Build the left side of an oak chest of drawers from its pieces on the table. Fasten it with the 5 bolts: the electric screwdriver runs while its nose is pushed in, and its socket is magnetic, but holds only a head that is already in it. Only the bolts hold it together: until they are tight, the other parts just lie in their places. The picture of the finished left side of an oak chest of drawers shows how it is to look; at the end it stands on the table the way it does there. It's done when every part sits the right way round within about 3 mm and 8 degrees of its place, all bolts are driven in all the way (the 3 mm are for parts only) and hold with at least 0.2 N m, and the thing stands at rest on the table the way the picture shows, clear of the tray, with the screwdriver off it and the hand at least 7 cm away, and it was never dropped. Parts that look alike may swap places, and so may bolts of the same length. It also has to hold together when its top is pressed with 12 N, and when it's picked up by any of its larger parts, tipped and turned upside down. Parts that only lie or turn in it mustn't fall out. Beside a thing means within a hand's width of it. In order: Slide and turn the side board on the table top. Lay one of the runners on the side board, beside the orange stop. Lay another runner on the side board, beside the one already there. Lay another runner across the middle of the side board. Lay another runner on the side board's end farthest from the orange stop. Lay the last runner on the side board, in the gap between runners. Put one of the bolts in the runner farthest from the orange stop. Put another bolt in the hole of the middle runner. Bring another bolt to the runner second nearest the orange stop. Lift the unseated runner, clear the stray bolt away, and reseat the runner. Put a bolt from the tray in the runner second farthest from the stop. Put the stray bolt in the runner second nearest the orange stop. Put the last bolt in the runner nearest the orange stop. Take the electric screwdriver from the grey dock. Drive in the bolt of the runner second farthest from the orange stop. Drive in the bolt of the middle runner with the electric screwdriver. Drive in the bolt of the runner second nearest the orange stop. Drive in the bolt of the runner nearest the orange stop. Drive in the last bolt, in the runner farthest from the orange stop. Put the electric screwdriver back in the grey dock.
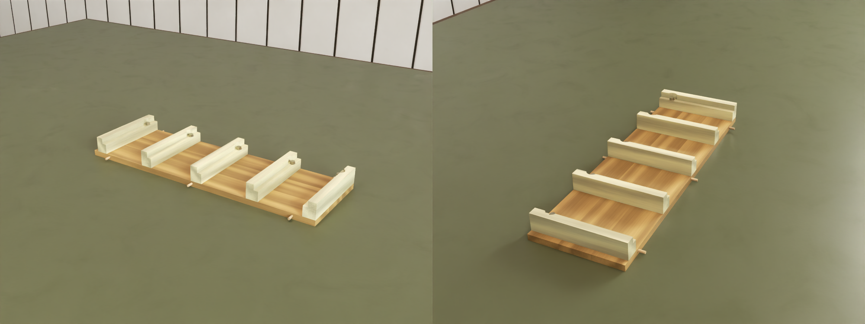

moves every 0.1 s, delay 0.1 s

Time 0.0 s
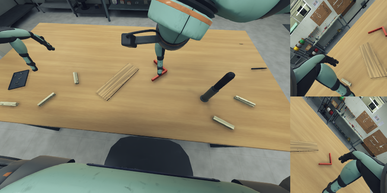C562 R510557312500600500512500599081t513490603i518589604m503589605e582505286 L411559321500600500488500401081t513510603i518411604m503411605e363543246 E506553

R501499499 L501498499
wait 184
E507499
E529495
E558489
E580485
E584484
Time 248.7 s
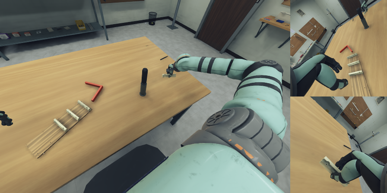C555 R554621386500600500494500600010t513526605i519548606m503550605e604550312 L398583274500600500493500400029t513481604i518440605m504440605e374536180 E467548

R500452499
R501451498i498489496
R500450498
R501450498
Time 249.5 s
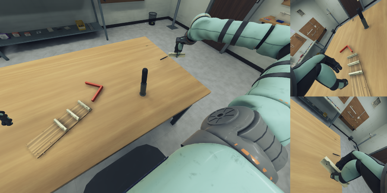C554 R554580386500600500494500600010t513526605i518548606m503549605e605527307 L398583274500600500493500400029t513481604i518440605m504440605e374536180 E467548

R500484499
R500492499
hold
Rt501514496
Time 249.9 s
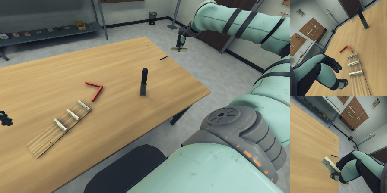C555 R554573386500600499494501600010t513526605i518548606m503549605e605526306 L398583274500600500493500400029t513481604i518440605m504440605e374536180 E467548

hold
hold
B500503500
B500512500
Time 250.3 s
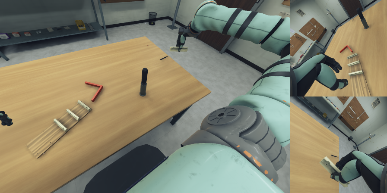C555 R554573386500600499494501600010t513526605i518548606m503550605e605526306 L398583274500600500493500400029t513481604i518440605m504440605e374536180 E467548

B500525500
B500538500
B500548500
Ri499490496 B500555500
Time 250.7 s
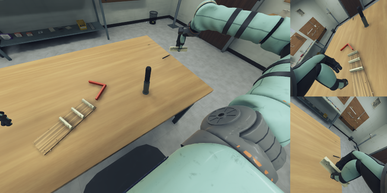C555 R553573385500600499494501600010t513526605i518548606m503550605e602526305 L397582273499600500493500400029t513481604i518440605m504440605e372536178 E467548

B500559501
B500558501
B500553500
B500544500
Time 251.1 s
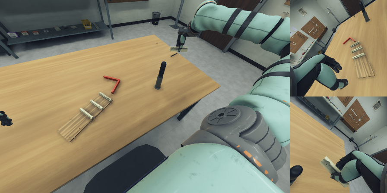C554 R554572386501600500494500600010t513526605i517548606m503549605e605526307 L398583274500600500493500400029t513481604i518440605m504440605e375536181 E467548

B500533500
B500521500
Rt501514496
hold
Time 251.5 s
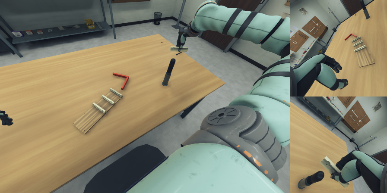C554 R555572386501600500494500600010t513526605i517548606m503549605e606526307 L399583275500600501493501400029t513481604i518440605m504440605e376537182 E467548

L504497501
hold
Ri500490497
hold
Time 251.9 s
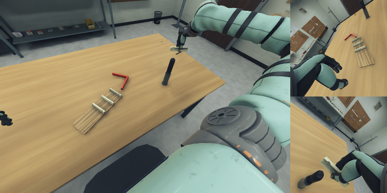C555 R554573386500600499494501600010t512526605i517548606m503550605e604526306 L398582274500600500493500400029t513481604i518440605m504440605e373536180 E467548

hold
hold
hold
hold
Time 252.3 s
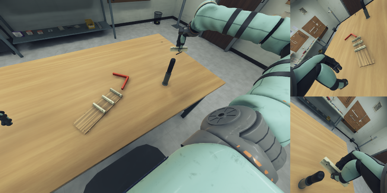C554 R554573386500600500494501600010t512527605i518548606m503550605e605526306 L398582274500600500493500400029t513481604i518440605m504440605e374536180 E467548

hold
E509500
E533500
E564500
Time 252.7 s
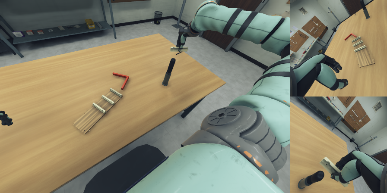C555 R555573385500600499494501600010t512527605i518548606m503550605e605526305 L398582275500600500492500400029t513481604i518440605m504440605e374536181 E468548

E591500
E602500
E593500
E565500
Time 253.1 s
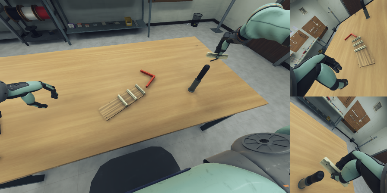C556 R610572352500600499533501594010t512527605i518548606m503550605e626525259 L423582309500600500455500411029t513481604i518440605m504440605e364536232 E490548

hold
hold
hold
hold
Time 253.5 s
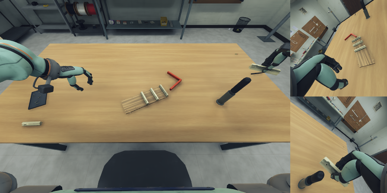C556 R628572332500600499548501588010t512527605i518548606m503550605e629525238 L437582320500600500441500419029t513481604i518440605m504440605e367536254 E500548

hold
Ri499489496
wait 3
R499499499
R495499498500498500500
R490501498500496500500
R482504498500492500500
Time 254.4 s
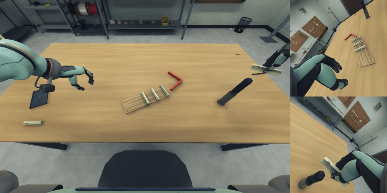C556 R627573331500600499546501589010t512526605i517548606m503550605e629525237 L437582321500600500440500420029t513481604i518440605m504440605e367536254 E500548

R474506497500489500500
R466508497500486500500
R462510496500483500500
R460511497500482501500
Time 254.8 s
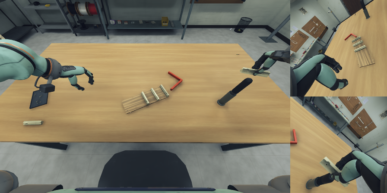C556 R617576331501600499532501595010t512526605i517548606m503550605e629526237 L437582321500600500440500420029t513481604i518440605m504440605e367536254 E500548

R459512497500483501500
R460511497500483501500
R461510497500483501500
R460510497501483501500
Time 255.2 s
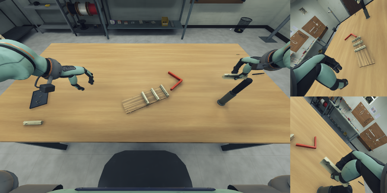C556 R597582330501600499503501600010t512526605i517548606m503550605e630534242 L437582321500600500440500420029t513481604i518440605m504440605e367536254 E500548

R459510497501482501500
R460510497500482500500t501514496
R460510496500483500500
R459511496500483501500i500490496
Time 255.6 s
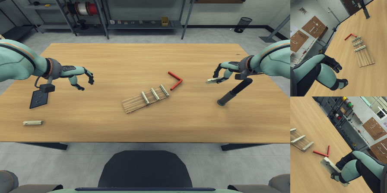C556 R581587330501600500479500598010t512526605i517548606m503550605e630542248 L437582321500600500440500420029t513481604i518440605m504440605e367536254 E500548

R459511496500483501500
R460511497500483500500 L500499498
R461511497500482500500
R461511497500482501500m501496498
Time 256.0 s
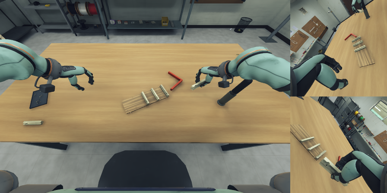C556 R563592329501600500454500589010t512526605i518548606m503550605e627553258 L437582320500600500440500420029t513481604i518440605m504440605e367536254 E500548

R460511497500483501500t502514496 L499498499
R461510498501483500500
R461510498501483501500m500496498
R460511496500483501500 L500499499
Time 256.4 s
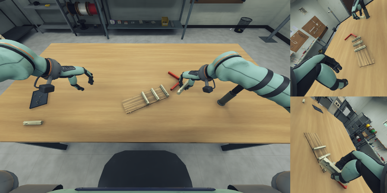C556 R545598329501600500432500573010t512526605i518548606m504550605e620563269 L437582320500600500440500420029t513481604i518440605m504440605e367535254 E500548

R460511496500483500500
R461511497500483500500
R462510497500483501500 L501498499
R462510496501483501500t503514496
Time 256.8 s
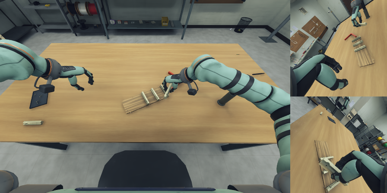C556 R527603328501600500415501552010t512526605i518548606m504550605e610570280 L437582320500600500440500420029t513481604i518440605m504440605e367535254 E500548

R461510496501483501500
R461511496500483500500e465516517
R461511497500483500500
R461511497500483501500
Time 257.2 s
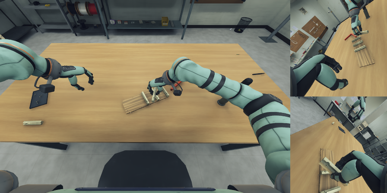C556 R510609327500600500404500528010t512526605i518548606m504550605e596577288 L437582320500600500440500420029t513481604i518440605m504440605e367536254 E500548

R461509498501483501500
R461509498501483500500
R460510497501483500500
R459510497501483501500 L500499499
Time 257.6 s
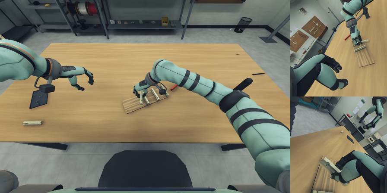C556 R492614327500600500400500501010t512526605i518548606m504550605e579580295 L437582320500600500440500420029t513481604i518440605m504440605e367536254 E500548

R461510498501484501500
R465512497501485501500
R470514497501487501500 L502498499
R479515497500491500500
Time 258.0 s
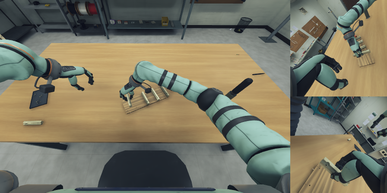C556 R474620326500600500403500475010t512526605i518548606m504550605e559581298 L437582320500600500440500420029t513481604i518440605m504440605e367536254 E500548

R488514497501495500500
R496511498501498501500
R501507499
hold
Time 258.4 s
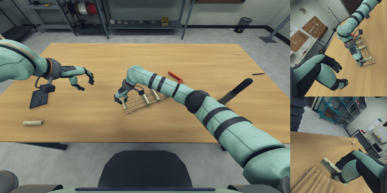C556 R467627326499600500406499466010t512526605i518548606m504550605e550583297 L438582320500600500440500420029t513481604i518440605m504440605e367536254 E500548

hold
hold
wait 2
R501499499
Rt503515496
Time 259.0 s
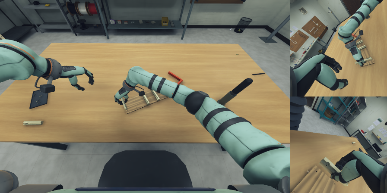C556 R467628326499600500406499466010t512526605i518548606m504550605e550583297 L437582320500600500440500420029t513481604i518440605m504440605e367536254 E500548

hold
hold
hold
hold
